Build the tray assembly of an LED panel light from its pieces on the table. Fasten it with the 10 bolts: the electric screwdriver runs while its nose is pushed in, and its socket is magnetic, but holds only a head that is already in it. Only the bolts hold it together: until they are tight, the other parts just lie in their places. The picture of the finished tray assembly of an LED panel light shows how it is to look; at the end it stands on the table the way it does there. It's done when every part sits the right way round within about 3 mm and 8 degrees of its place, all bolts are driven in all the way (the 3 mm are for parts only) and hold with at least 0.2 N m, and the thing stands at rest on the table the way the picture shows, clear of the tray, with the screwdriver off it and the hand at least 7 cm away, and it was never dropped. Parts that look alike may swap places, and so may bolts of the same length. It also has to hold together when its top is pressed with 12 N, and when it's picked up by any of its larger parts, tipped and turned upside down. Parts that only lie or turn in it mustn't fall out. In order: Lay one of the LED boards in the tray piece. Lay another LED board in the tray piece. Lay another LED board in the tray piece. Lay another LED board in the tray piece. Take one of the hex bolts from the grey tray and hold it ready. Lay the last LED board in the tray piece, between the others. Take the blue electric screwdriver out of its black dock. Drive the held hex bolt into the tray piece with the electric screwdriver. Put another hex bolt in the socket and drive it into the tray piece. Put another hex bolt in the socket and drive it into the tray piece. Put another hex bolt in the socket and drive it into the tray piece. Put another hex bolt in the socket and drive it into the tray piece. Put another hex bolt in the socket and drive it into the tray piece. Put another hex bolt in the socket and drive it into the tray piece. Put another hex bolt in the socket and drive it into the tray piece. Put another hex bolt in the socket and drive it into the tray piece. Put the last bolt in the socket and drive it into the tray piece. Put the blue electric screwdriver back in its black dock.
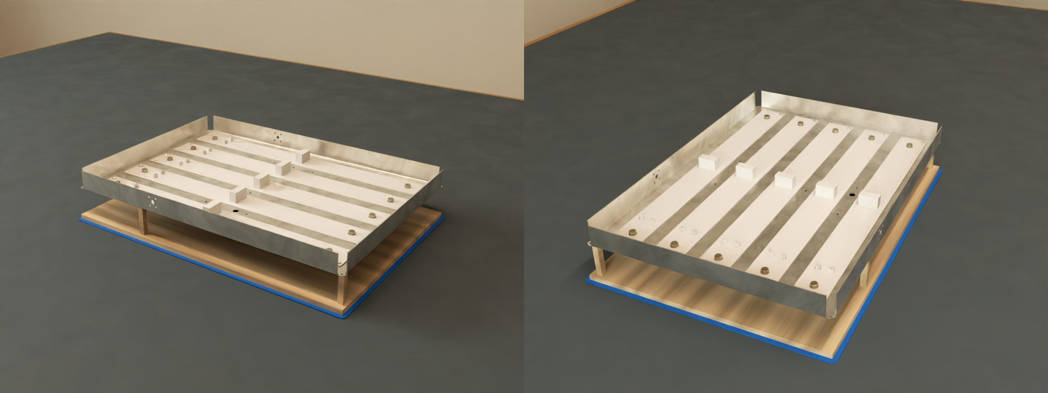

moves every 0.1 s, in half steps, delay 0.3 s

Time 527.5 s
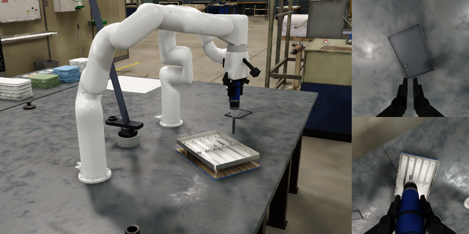C518 R553588602500600500416500446038e449532579 L576644753503600503536502407011e497526708

R481466535500536500500 L504540509502560498500
R487476525500524500500 L504544509502562498500
R495486513500512500500 L502544508502556498500
L503536505501548496500
L502528502500532498500
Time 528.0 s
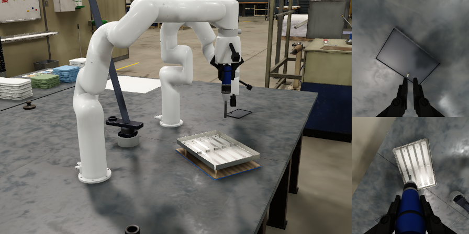C518 R547577613501600499401500483038e448531582 L578653755506600502481503402011e501525722

L500522502500516498500
L502512502
hold
hold
L500500500500500500500
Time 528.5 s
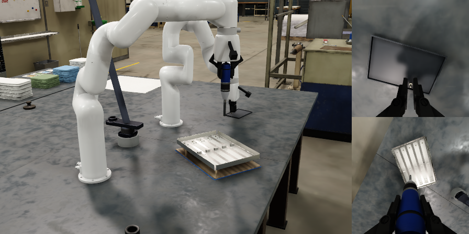C518 R547577614500600500401500485038e448532582 L578660756508600500457504410011e504527732

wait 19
L500504500
L502508498
L502510498
L502508500
L500506502
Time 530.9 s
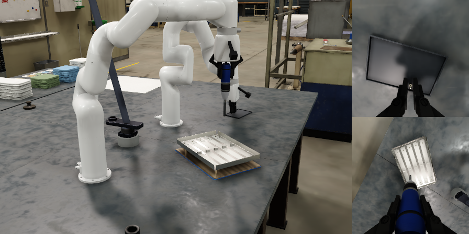C518 R547577614500600500401500485038e448532582 L578661756508600500457504410011e505527733

L500506498e501504514
hold
hold
hold
hold
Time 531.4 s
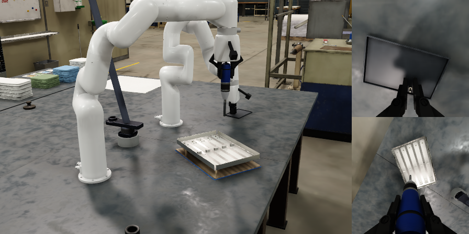C518 R547577614500600500401500485038e448532582 L578662756508600501457504410011e505528736

hold
L500502498500500500489
hold
hold
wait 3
L498502500
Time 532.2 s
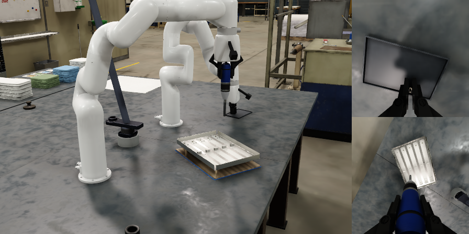C518 R547577614500600500401500485038e448532582 L578662756508600501457504410007e505528736

hold
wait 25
L498496500
L496486501497502496500
L500474500494508489500
L504470497491512484500
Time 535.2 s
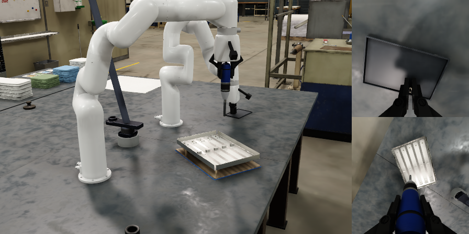C518 R547577614500600500401500485038e448532582 L578662756508600501457504410006e505528736

L504468497490514480500
L501470496487516478500
L503468493483520475500e498498433
L506466491480522471500
L510472490475526466500
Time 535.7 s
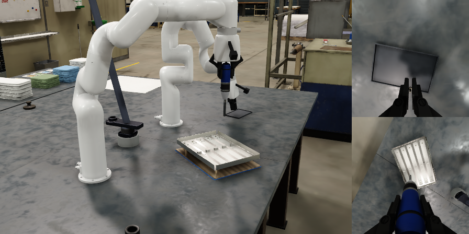C518 R547577614500600499401500485038e448532582 L579654755522597491448504415006e502525722

L510484490470530463500
L506504491464532463500
L506520491462532463500
L502532491461530467500e483540677
L502534491464528473500
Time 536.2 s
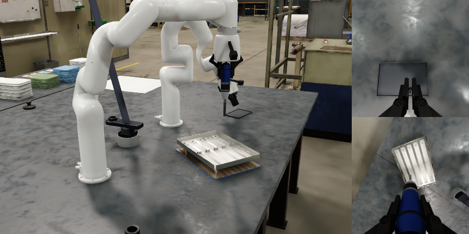C518 R547577614500600500401500485038e448532582 L581649752544582462430504429006e501525726

L501532496476520482500
L500528498488510492500
L500518498
hold
hold
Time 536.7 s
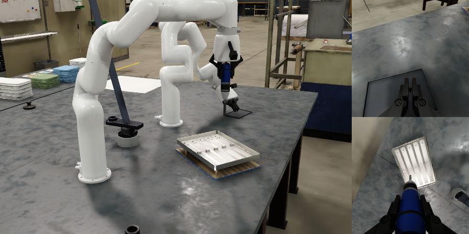C518 R547577614500600500401500485038e448532582 L581657751547559434417504444006e498537760

L500500500
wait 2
L500502500
L500506500
L500508500
L500510502
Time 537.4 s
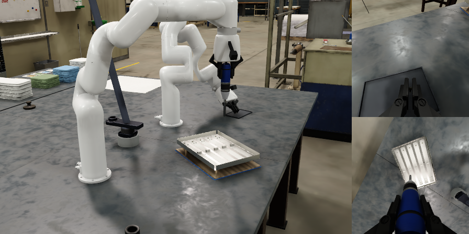C518 R547577614500600500401500485038e448532582 L581658751548559434418504443006e498538761

L500508502
L498506500
hold
L500502500
hold
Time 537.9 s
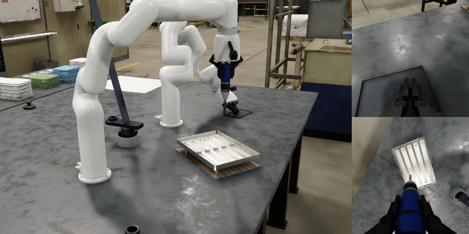C518 R547577614500600500401500485038e448532582 L581661751548559434418504443006e498539763

hold
hold
L500502500500500500514
L500502500500500500504
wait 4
L498500498
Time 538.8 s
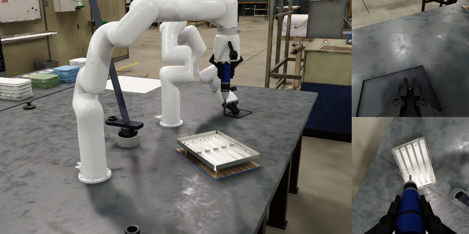C518 R547577614500600500401500485038e448532582 L581661751548558434418503443010e498539763

L498496498
L500490500
L502480502
L502472500
L502468500
L502470500
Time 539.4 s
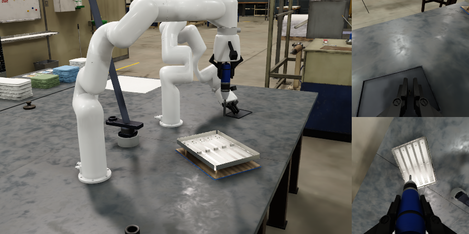C518 R547577614500600500401500485038e448532582 L581658751548559434418503443010e498538761

L500480502
hold
hold
hold
hold
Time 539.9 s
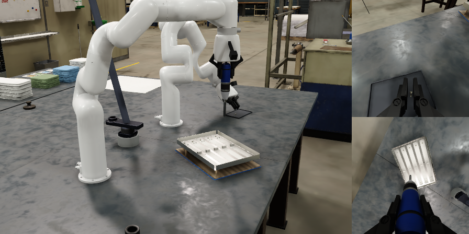C518 R547577614500600500401500485038e448532582 L582653751547559434418503443010e497534755

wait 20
L500502500504500501500
L498502502509500504503
L498504500518498510503
L499506504528498519503
L498508502538498525495
L495510507545496532500
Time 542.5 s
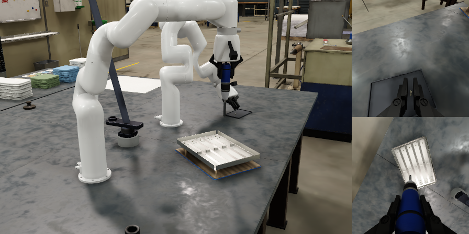C518 R547577614500600500401500485038e448532582 L581653752546565439418504443013e498532751

L491512506548496535500
L494512509550496535500
L496510509550496535500
L497508507552496534500
L497506505547496531500
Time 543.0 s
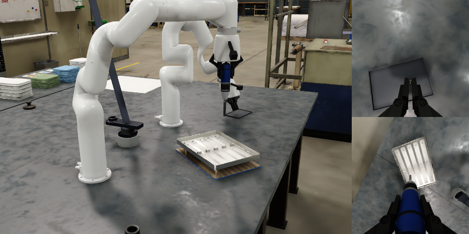C518 R547577614500600499401500485038e448532582 L580656754525592470418503442007e502527733

L496506503543498528500
L497510507531498522500
L500514502519498512500
L498514502507498505500
hold
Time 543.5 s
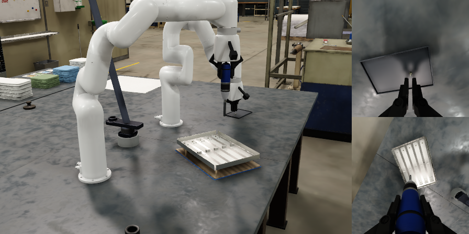C518 R547577614500600500401500485038e448532582 L579658755500600508419504442007e506527731

hold
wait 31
L500502500500502500500
L500506500500504500500
L498508498500504500500
L498508498
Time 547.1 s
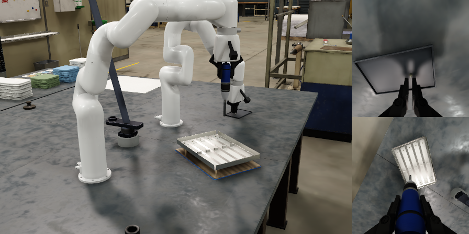C518 R547577614500600500401500485038e448532582 L579660755498599511419504441007e507528733

L500506500
L500506502
L500504500
hold
hold
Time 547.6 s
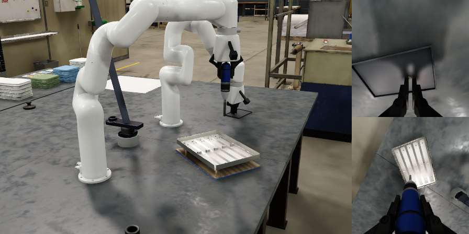C518 R547577614500600500401500485038e448532582 L579661755498599511418504443007e508528735

L500502498500500502493
hold
L500502500
hold
hold
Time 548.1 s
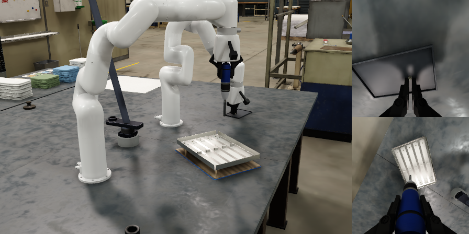C518 R547577614500600500401500485038e448532582 L578662755497599511418504443003e508528735

hold
hold
hold
hold
hold
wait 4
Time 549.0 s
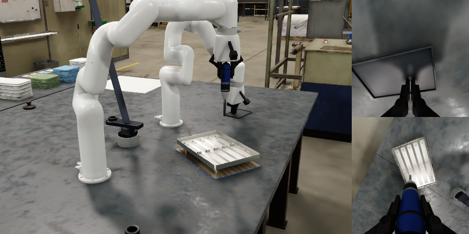C518 R547577614500600500401500485038e448532582 L579662755497599511418504443002e508528735

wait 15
L500494500500502498500
L498484500
L498470490495506497500
L496458470491512496500
L492458442489520494500
L487466417487526495500
L485476399482530493500
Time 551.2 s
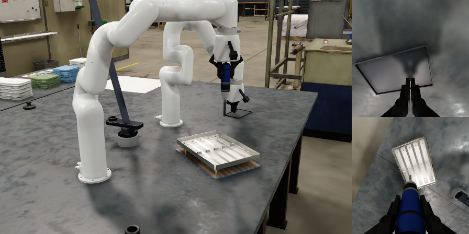C518 R547577614500600499401500485038e448532582 L578656752500600507415504447002e504526727

L485482397482530493500
L482486393481530496500
L479482390481530496500
L477480388477530499500
L478480394475530499500
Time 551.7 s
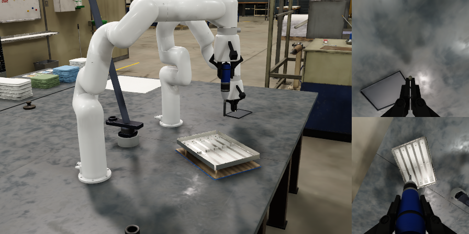C518 R547577614500600499401500485038e448532582 L575650728506600493405504470002e492525708

L478482394473532499500e470504494
L479484390471532500500
L481484388467532501500
L479484390466530503500
L482480393464530505500
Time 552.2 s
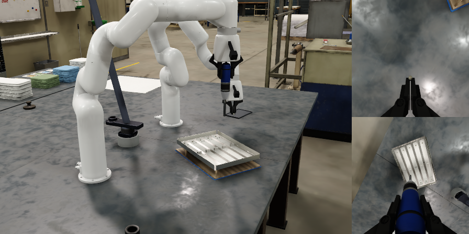C518 R547577614500600500401500485038e448532582 L569645699503596471400502497002e482526704

L484480393465532507500
L482480393464532512500
L477478397464532514500
L475476397462532514500
L472478395460532516500
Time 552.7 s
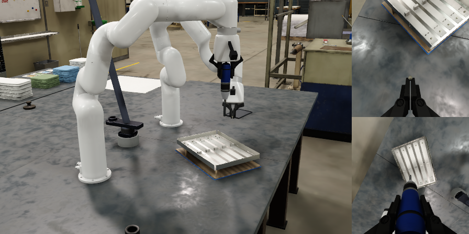C518 R547577614500600500401500485038e448532582 L564640671487583446403501525002e488525710

L473480397461532520500
L474482395462532522500e620526537
L478482400464530524500
L481480416468526523500
L487480435475520519500
